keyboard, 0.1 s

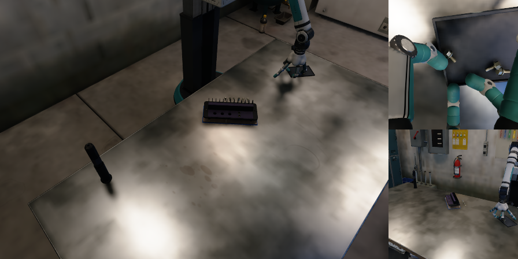R 576 966 1253, 0 100 0, 58 0 -82, 34, tips 0 -25 133, 113 -37 129, 15 20 133, -14 20 132, -109 -35 133. Base. Camera 973, -1 76 65, 100 1 0

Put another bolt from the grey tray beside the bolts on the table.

> d1
